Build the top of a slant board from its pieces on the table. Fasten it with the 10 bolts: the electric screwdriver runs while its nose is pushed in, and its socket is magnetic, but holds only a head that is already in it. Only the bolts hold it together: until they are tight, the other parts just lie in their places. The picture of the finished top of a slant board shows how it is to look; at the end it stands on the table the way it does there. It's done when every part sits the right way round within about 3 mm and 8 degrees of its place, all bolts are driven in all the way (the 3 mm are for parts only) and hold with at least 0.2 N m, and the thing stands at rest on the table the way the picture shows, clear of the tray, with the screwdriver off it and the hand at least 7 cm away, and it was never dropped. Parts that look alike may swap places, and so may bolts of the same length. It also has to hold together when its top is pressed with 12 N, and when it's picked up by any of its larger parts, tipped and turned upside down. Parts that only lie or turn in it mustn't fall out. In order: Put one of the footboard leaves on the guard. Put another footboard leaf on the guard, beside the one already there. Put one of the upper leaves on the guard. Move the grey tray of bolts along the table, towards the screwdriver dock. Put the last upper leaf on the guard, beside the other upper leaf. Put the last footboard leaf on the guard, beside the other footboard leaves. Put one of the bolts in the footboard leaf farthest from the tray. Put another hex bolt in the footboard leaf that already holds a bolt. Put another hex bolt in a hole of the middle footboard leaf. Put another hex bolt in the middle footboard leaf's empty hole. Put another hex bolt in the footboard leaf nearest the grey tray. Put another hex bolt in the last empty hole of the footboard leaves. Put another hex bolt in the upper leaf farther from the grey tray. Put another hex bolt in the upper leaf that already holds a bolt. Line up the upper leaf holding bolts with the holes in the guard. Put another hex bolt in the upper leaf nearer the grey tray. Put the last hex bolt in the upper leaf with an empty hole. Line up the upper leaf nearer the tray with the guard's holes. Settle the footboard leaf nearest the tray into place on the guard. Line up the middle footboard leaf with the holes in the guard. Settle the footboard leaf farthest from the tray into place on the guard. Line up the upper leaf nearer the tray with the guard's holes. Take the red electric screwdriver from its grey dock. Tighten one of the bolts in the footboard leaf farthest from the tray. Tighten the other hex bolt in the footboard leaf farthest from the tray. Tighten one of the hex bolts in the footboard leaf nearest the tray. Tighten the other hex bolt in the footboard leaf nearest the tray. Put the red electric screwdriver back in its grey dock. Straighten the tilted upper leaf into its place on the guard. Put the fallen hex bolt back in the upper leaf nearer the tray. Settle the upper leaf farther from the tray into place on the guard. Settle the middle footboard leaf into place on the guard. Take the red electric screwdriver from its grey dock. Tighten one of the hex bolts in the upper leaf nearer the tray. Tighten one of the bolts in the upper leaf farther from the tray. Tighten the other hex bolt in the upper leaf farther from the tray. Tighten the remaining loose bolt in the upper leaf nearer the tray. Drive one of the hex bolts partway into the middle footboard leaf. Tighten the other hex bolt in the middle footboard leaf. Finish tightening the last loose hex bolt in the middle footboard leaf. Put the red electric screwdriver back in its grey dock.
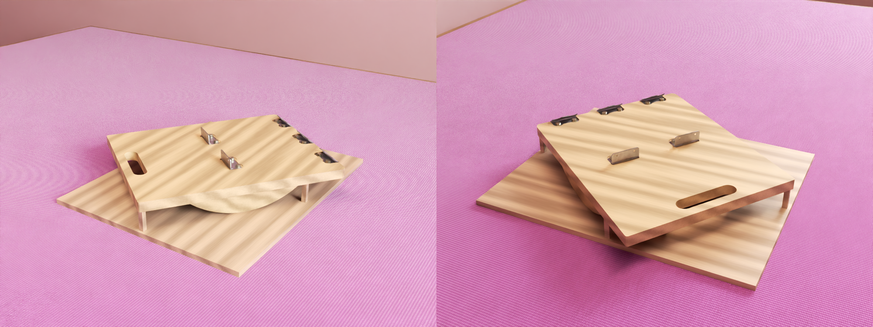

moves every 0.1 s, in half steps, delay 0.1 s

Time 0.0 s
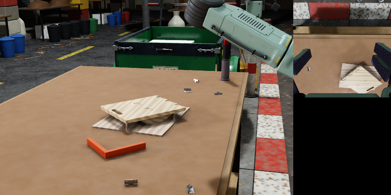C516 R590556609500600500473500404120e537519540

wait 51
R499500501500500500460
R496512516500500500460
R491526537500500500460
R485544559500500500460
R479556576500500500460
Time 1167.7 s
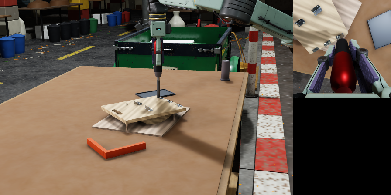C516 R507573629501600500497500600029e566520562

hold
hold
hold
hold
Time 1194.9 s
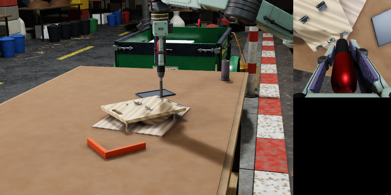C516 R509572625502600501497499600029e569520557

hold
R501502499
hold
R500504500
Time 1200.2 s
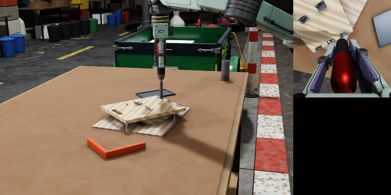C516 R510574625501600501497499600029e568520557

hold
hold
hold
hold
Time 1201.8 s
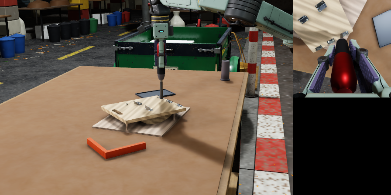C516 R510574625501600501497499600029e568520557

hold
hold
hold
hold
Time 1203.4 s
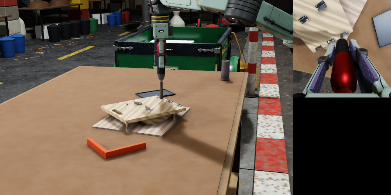C516 R510574625501600501497499600029e568520557

hold
hold
hold
hold
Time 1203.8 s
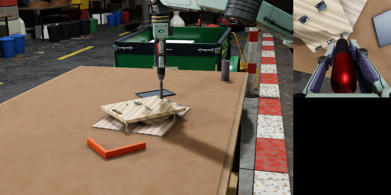C516 R510574625501600501497499600029e568520557

hold
hold
hold
hold
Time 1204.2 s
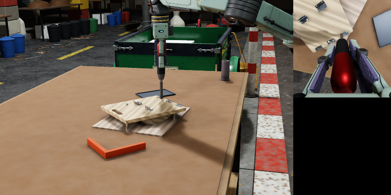C516 R510574625501600501497499600029e568520557

hold
hold
hold
hold
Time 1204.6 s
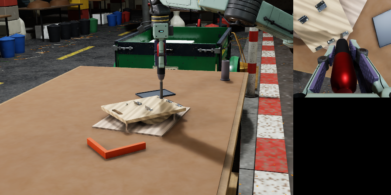C516 R510574625501600501497499600029e568520557

hold
hold
hold
hold
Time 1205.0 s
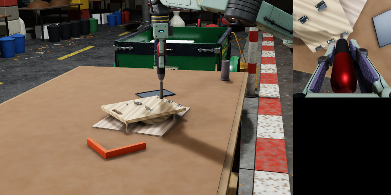C516 R510574625501600501497499600029e568520557

hold
R499504499503500497500
R496500496506500494500
R490500487510500490500
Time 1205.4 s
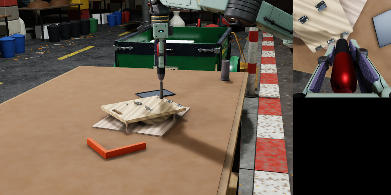C516 R509574625502600501497499600029e568521557

R485500481516500485500
R478502477519500482500
R476502476520500480500
R478504477519500482500
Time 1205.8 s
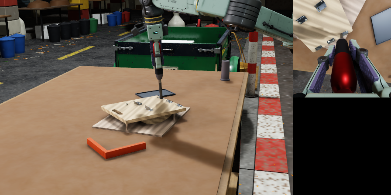C516 R506574621511599511496489599029e567525556

R479504479519500482500
R483504483514500486500
R487504487513500490500
R492502491509500494500
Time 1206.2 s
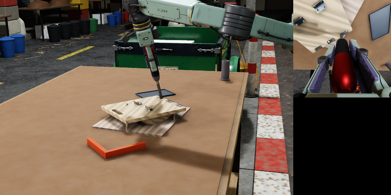C516 R501575616524594524494477597029e564532557

R494500497504500496500
R496496499
R497494497
R500490497
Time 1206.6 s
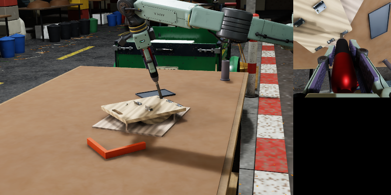C516 R500575615528592526493474596029e563534559

R501484499
R508476506496500507500
R515470516487500513500
R522468523481500518500
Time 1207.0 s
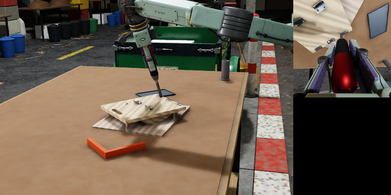C516 R501573616525593526494475597029e564532558

R528472531479500521500
R531476532477500522500
R531476529480500520500
R524478522483500517500
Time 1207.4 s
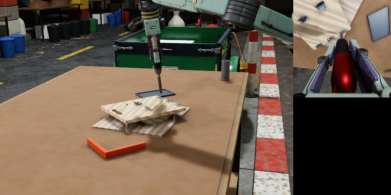C516 R506567621511599511496489599029e568522557

R517480514487500513500
R508488509493500507500
R504494504
hold
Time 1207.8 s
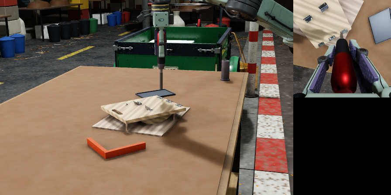C516 R510564625501600501497499600029e570516559

hold
hold
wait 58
R507490513
R518478530e491500511
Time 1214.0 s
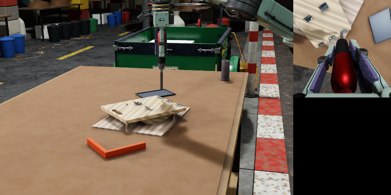C516 R510564625501600501497499600029e570515559

R535468550500502500500e484508518
R549464564500506500500
R556472574500512500500
R560484581499518499500
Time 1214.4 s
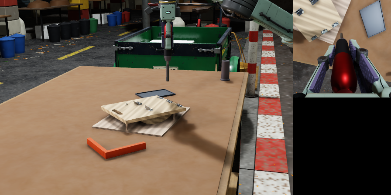C516 R518558637501600501500499600029e568515562

R561492586499520499500
R560496581500522500500
R561494577501522499500
R561494577501522499500e477508548
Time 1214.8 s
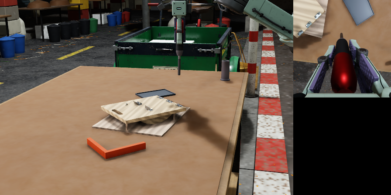C516 R531556654501600500515500599029e565512571

R560494579500520500500e467524555
R560494581500520500500
R560494581500520500500
R563494584500522500500
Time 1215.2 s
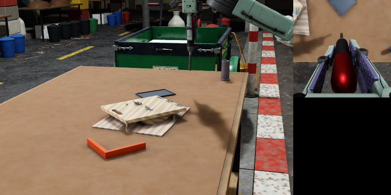C516 R543555671501600500529500596029e560515582

R563494584500522500500
R563494587501522499500
R560496584501520499500e496502579
R560496581500520500500
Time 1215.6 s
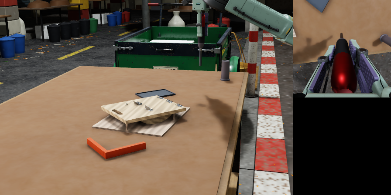C516 R557554689502600499544500590029e558512599

R563494581500520500500
R567492583501522501500
R565492584501522501500
R563494587500520500500
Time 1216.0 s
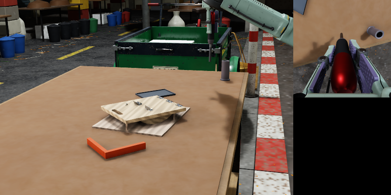C516 R570554706501600499558501582029e560512617

R563496584501518499500
R567500580503516500500
R573500572503512500500
R573498563
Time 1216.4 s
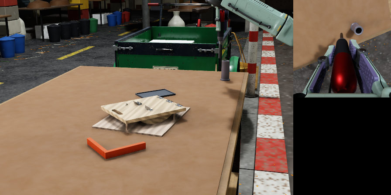C516 R584553724501600498567500574029e566512636

R562498549500502500500
R545498532
R525500517
R510498507
